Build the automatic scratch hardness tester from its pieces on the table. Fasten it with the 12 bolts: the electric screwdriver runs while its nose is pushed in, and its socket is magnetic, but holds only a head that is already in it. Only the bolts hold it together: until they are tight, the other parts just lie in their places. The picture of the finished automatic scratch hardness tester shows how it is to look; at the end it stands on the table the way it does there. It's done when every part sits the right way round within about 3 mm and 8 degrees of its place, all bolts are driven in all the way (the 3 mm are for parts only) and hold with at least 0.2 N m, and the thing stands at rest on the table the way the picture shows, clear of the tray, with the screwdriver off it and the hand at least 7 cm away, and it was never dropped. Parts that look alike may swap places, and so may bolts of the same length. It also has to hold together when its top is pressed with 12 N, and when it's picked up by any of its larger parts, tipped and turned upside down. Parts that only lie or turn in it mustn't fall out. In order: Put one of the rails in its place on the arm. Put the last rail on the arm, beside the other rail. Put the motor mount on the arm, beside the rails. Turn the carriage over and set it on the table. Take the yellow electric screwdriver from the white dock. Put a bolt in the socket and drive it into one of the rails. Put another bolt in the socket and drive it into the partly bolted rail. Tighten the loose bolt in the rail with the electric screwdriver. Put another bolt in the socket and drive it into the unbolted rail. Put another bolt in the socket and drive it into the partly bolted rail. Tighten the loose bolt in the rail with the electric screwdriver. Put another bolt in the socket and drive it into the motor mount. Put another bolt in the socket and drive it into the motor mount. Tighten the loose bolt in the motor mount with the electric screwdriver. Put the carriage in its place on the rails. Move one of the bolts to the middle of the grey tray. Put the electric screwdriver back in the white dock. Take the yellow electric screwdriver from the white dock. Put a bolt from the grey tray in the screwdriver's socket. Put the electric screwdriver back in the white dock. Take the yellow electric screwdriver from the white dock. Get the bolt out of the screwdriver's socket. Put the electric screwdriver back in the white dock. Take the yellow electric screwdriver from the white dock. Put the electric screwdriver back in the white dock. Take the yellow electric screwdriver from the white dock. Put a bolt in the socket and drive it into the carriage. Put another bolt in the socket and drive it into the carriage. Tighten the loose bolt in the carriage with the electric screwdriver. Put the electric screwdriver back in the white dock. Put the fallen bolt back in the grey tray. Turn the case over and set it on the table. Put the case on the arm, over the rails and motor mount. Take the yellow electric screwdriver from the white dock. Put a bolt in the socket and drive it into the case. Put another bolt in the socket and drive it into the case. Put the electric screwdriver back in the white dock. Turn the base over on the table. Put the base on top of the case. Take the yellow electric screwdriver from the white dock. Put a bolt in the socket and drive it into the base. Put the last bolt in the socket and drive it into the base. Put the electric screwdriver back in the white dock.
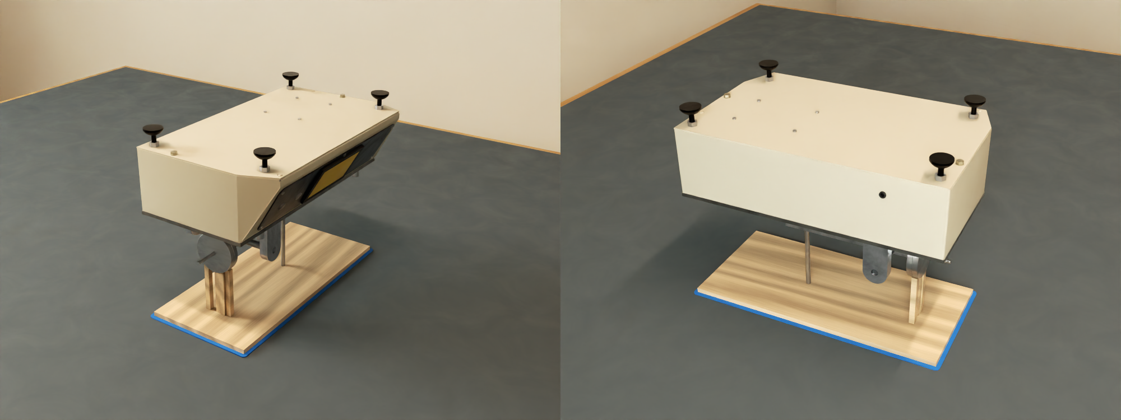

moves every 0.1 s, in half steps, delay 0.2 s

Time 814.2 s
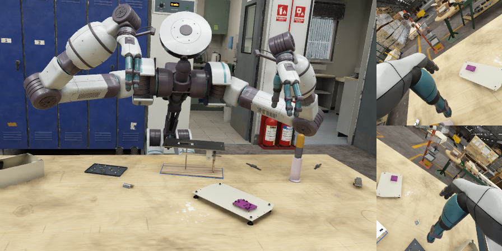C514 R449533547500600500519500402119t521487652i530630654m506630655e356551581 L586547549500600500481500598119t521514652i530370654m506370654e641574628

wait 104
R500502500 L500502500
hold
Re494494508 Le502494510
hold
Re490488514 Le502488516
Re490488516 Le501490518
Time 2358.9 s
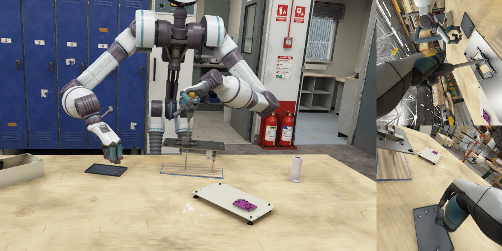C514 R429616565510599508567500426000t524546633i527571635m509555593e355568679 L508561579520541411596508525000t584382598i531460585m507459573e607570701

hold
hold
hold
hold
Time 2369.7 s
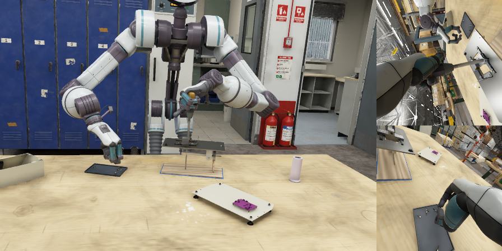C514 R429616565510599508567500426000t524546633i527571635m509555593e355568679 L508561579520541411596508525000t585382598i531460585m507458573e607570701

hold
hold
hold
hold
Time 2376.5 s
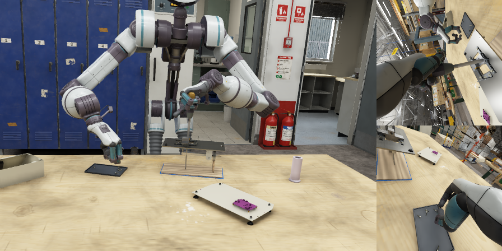C514 R429616565510599508567500426000t524546633i527571635m509555593e355568679 L508561579520541411596508525000t585382598i531460585m507458573e607570701

hold
hold
hold
hold
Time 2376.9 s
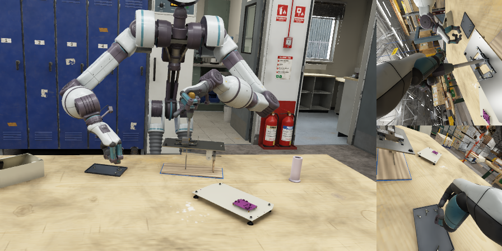C514 R429616565510599508567500426000t524546633i527571635m509555593e355568679 L508561579520541411596508525000t585382598i531460585m507458573e607570701

hold
hold
hold
hold
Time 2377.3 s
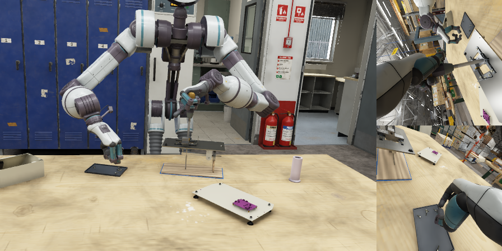C514 R429616565510599508567500426000t524546633i527571635m509555593e355568679 L508561579520541411596508525000t585382598i531460585m507458573e607570701

hold
hold
hold
hold
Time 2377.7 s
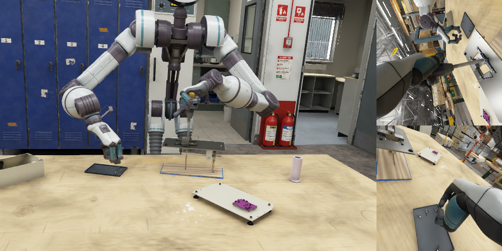C514 R429616565510599508567500426000t524546633i527571635m509555593e355568679 L508561579520541411596508525000t585382598i531460585m507458573e607570701

hold
hold
hold
hold
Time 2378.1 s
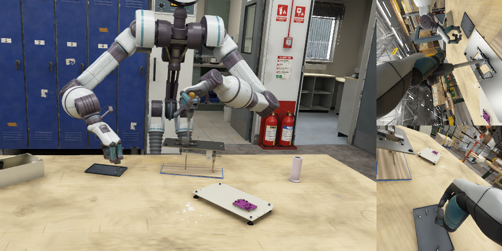C514 R429616565510599508567500426000t524546633i527571635m509555593e355568679 L508561579520541411596508525000t585382598i531460585m507458573e607570701

hold
hold
hold
hold
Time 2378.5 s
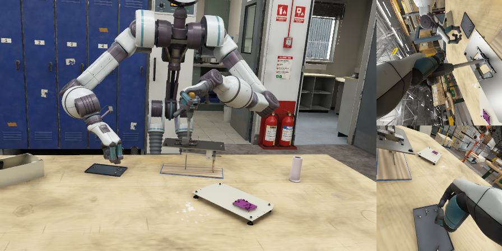C514 R429616565510599508567500426000t524546633i527571635m509555593e355568679 L508561579520541411596508525000t585382598i531460585m507458573e607570701

hold
hold
hold
hold
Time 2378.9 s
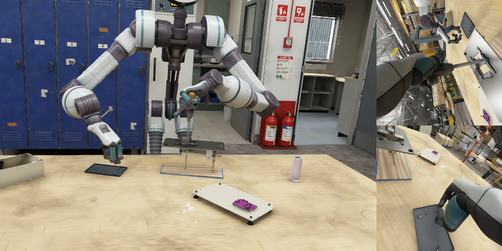C514 R429616565510599508567500426000t524546633i527571635m509555593e355568679 L508561579520541411596508525000t585382598i531460585m507458573e607570701

hold
hold
hold
L500500502
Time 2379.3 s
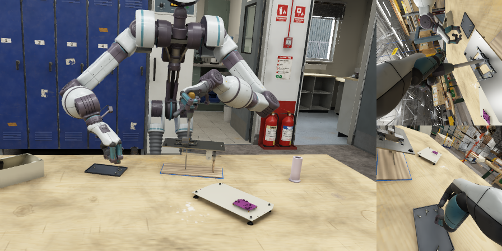C514 R429616565510599508567500426000t524546633i527571635m509555593e355568679 L508561579520541411596508525000t585382598i531460585m507458573e607570701

L500498502
L500498502
L502498502
hold
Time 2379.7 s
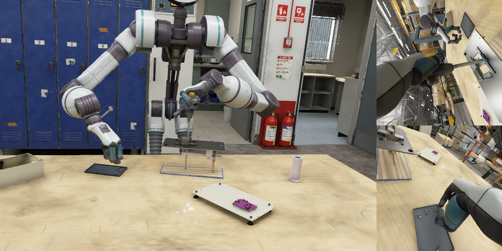C514 R429616565510599508567500426000t524546633i527571635m509555593e355568679 L508560579520541411596508525000t585382598i531460585m507458573e607570701

hold
L500498500
L500494500
L498492500
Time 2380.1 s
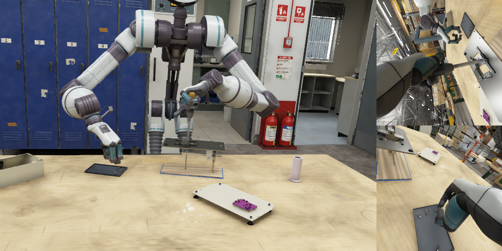C514 R429616565510599508567500426000t524546633i527571635m509555593e355568679 L508560579520541411596508525000t585382598i531460585m507458573e607570701

L498490500
L500490500
L500486500
L500486500
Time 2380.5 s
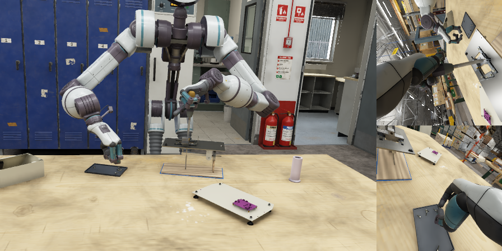C514 R429616565510599508567500426000t524546633i527571635m509555593e355568679 L508559579520541411596508525000t585382598i531460585m507458573e607570700

L500488500
L500492500
hold
hold
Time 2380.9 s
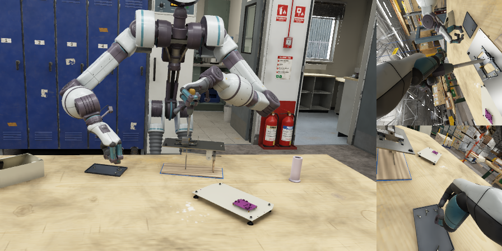C514 R429616565510599508567500426000t524546633i527571635m509555593e355568679 L508557579520541411596508525000t585382598i531460585m507458573e607569699

hold
hold
hold
hold
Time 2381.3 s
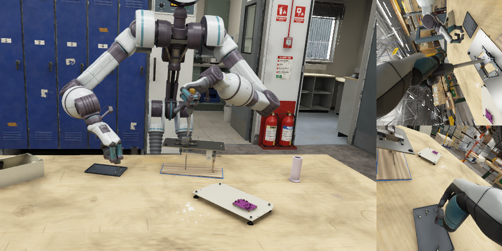C514 R429616565510599508567500426000t524546633i527571635m509555593e355568679 L508556579520541411596508525000t585382598i531460585m507458573e607568699

hold
hold
hold
hold
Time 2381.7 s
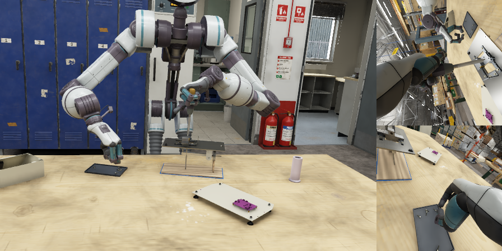C514 R429616565510599508567500426000t524546633i527571635m509555593e355568679 L508556579520541411596508525000t585382598i531460585m507458573e607568699

hold
hold
hold
hold
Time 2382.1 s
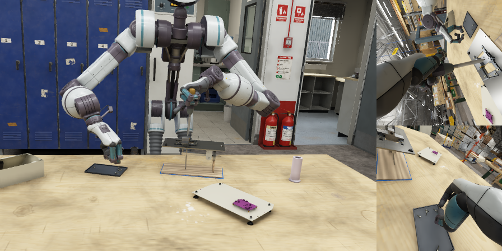C514 R429616565510599508567500426000t524546633i527571635m509555593e355568679 L508556579520541411596508525000t585382598i531460585m507458573e607568699

hold
hold
hold
hold
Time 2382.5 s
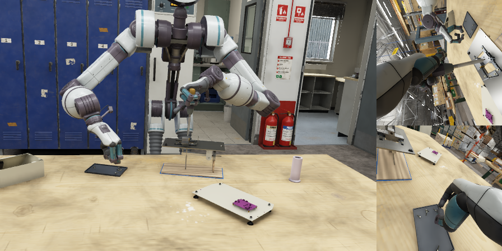C514 R429616565510599508567500426000t524546633i527571635m509555593e355568679 L508556579520541411596508525000t585382598i531460585m507458573e607568699

hold
hold
hold
hold
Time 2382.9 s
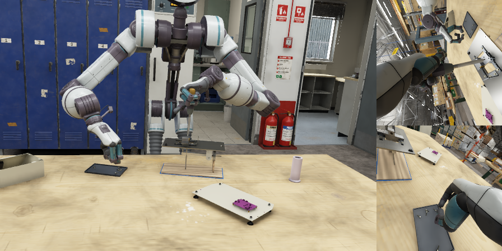C514 R429616565510599508567500426000t524546633i527571635m509555593e355568679 L508556579520541411596508525000t585382598i531460585m507458573e607568699

hold
hold
hold
hold
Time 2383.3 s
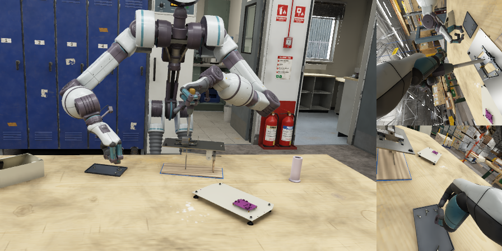C514 R429616565510599508567500426000t524546633i527571635m509555593e355568679 L508556579520541411596508525000t585382598i531460585m507458573e607568699

hold
hold
hold
hold
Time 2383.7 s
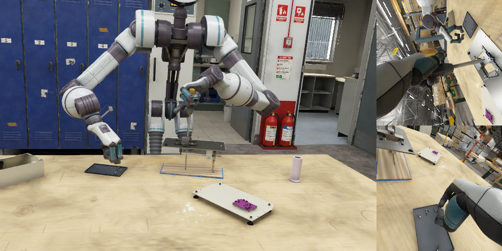C514 R429616565510599508567500426000t524546633i527571635m509555593e355568679 L508556579520541411596508525000t585382598i531460585m507458573e607568699

hold
hold
hold
hold
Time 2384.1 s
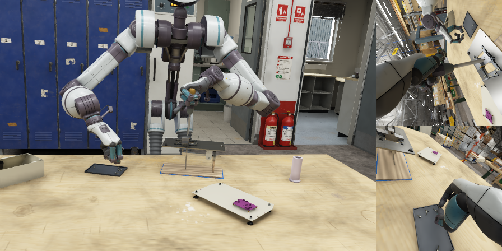C514 R429616565510599508567500426000t524546633i527571635m509555593e355568679 L508556579520541411596508525000t585382598i531460585m507458573e607568699

hold
hold
hold
hold
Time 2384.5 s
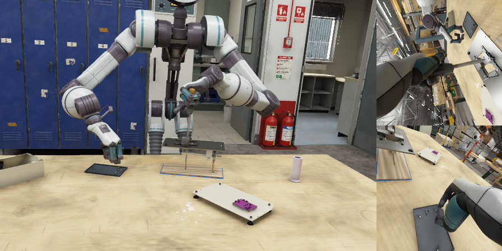C514 R429616565510599508567500426000t524546633i527571635m509555593e355568679 L508556579520541411596508525000t585382598i531460585m507458573e607568699

hold
hold
hold
hold
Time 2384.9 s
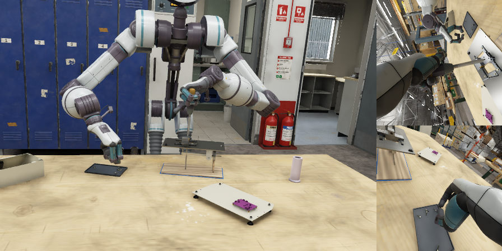C514 R429616565510599508567500426000t524546633i527571635m509555593e355568679 L508556579520541411596508525000t585382598i531460585m507458573e607568699

hold
hold
hold
hold
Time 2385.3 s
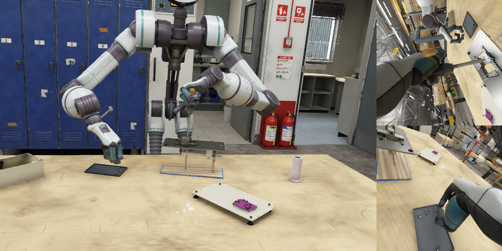C514 R429616565510599508567500426000t524546633i527571635m509555593e355568679 L508556579520541411596508525000t585382598i531460585m507458573e607568699

hold
hold
hold
hold
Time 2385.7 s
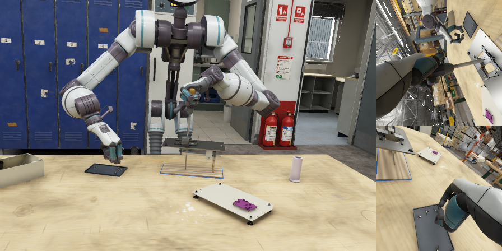C514 R429616565510599508567500426000t524546633i527571635m509555593e355568679 L508556579520541411596508525000t585382598i531460585m507458573e607568699

hold
hold
hold
hold
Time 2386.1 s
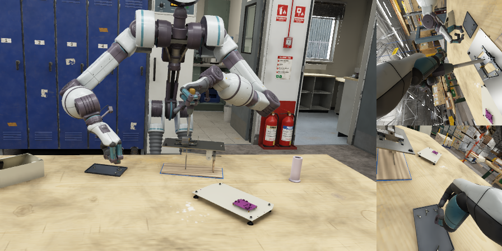C514 R429616565510599508567500426000t524546633i527571635m509555593e355568679 L508556579520541411596508525000t585382598i531460585m507458573e607568699

hold
hold
hold
hold
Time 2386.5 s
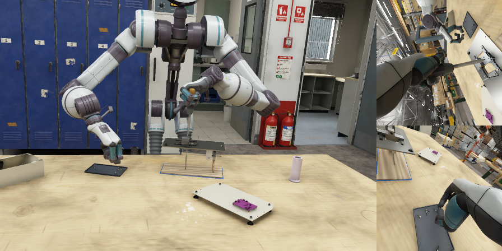C514 R429616565510599508567500426000t524546633i527571635m509555593e355568679 L508556579520541411596508525000t585382598i531460585m507458573e607568699

hold
hold
hold
hold
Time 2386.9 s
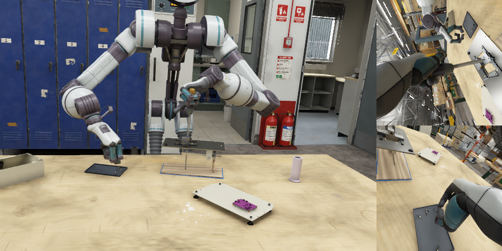C514 R429616565510599508567500426000t524546633i527571635m509555593e355568679 L508556579520541411596508525000t585382598i531460585m507458573e607568699

hold
hold
hold
hold
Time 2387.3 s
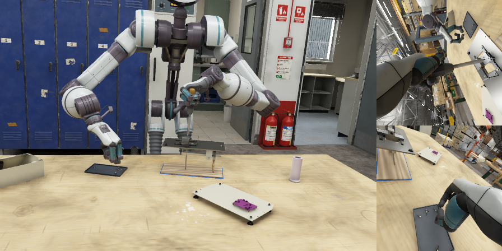C514 R429616565510599508567500426000t524546633i527571635m509555593e355568679 L508556579520541411596508525000t585382598i531460585m507458573e607568699

hold
hold
hold
hold
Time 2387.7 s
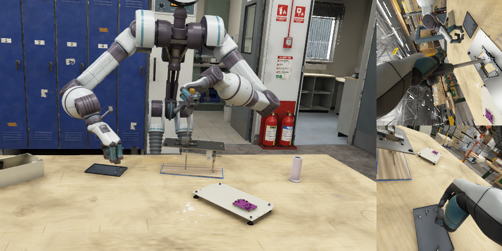C514 R429616565510599508567500426000t524546633i527571635m509555593e355568679 L508556579520541411596508525000t585382598i531460585m507458573e607568699

hold
hold
hold
hold
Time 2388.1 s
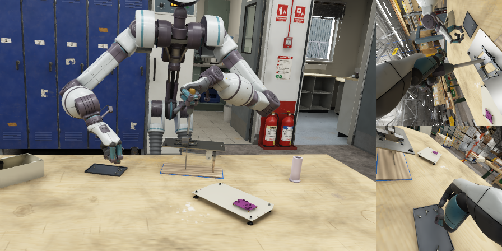C514 R429616565510599508567500426000t524546633i527571635m509555593e355568679 L508556579520541411596508525000t585382598i531460585m507458573e607568699

hold
hold
hold
hold
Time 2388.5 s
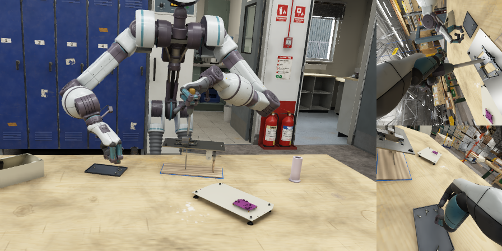C514 R429616565510599508567500426000t524546633i527571635m509555593e355568679 L508556579520541411596508525000t585382598i531460585m507458573e607568699

hold
hold
hold
hold
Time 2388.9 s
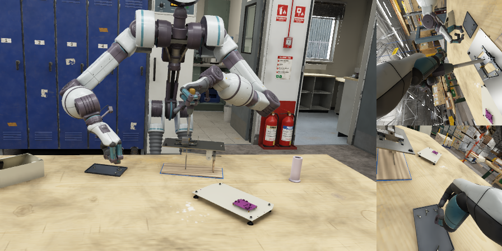C514 R429616565510599508567500426000t524546633i527571635m509555593e355568679 L508556579520541411596508525000t585382598i531460585m507458573e607568699

hold
hold
hold
hold
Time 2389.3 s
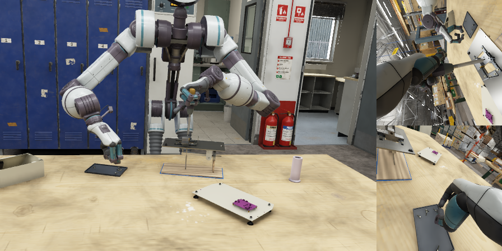C514 R429616565510599508567500426000t524546633i527571635m509555593e355568679 L508556579520541411596508525000t585382598i531460585m507458573e607568699

hold
hold
hold
hold
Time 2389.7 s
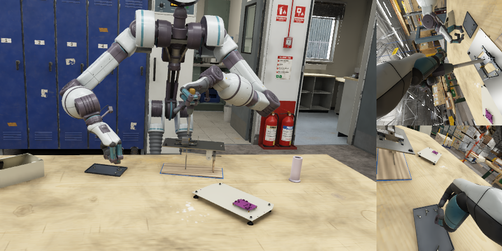C514 R429616565510599508567500426000t524546633i527571635m509555593e355568679 L508556579520541411596508525000t585382598i531460585m507458573e607568699

hold
hold
hold
hold
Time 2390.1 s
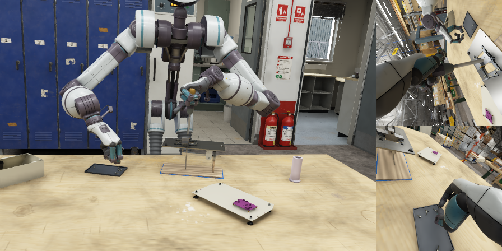C514 R429616565510599508567500426000t524546633i527571635m509555593e355568679 L508556579520541411596508525000t585382598i531460585m507458573e607568699

hold
hold
hold
L500496500
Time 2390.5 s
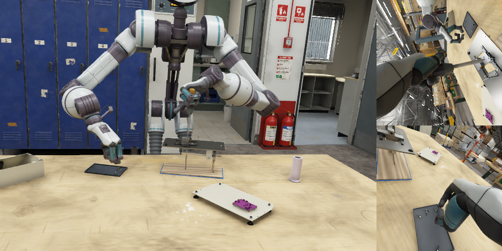C514 R429616565510599508567500426000t524546633i527571635m509555593e355568679 L508556579520541411596508525000t585382598i531460585m507458573e607568699

L502492502
L502488502
L504484501
L508480500502498500500
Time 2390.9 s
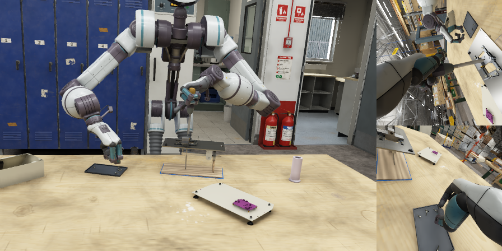C514 R429616565510599508567500426000t524546633i527571635m509555593e355568679 L508555579520541411596508525000t585382598i531460585m507458573e607568699

L519478498502496500500
L527478497502494500500
L539480497502492500500
L547484497502488500500
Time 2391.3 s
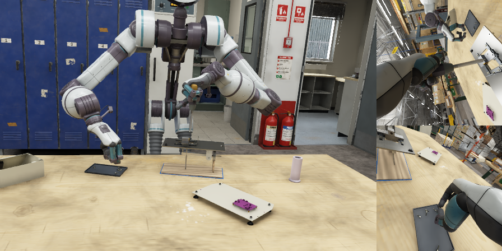C514 R429616565510599508567500426000t524546633i527571635m509555593e355568679 L511551579521541411596508527000t585382598i531460585m507458573e609566698

L560492495500486500500
L566498495500486500500
L571504493502486500500
L573506494502484500500
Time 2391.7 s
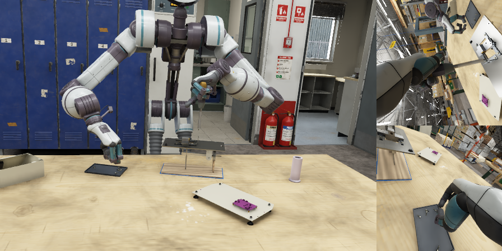C514 R429616565510599508567500426000t524546633i527571635m509555593e355568679 L522549578529541414593508535000t585382598i531460585m507458573e612564700

L573508494502484498500
L570508495502484498500
L572504496500484500500
L574504494500484500500
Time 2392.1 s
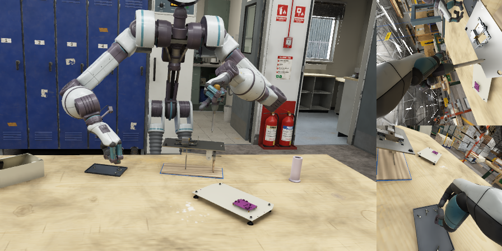C514 R429616565510599508567500426000t524546633i527571635m509555593e355568679 L538551577538542418589507545000t585382598i531460585m507458573e617563706

L574506494502484500500
L573506492502484500500
L573508492502484500500
L573508494502484500500
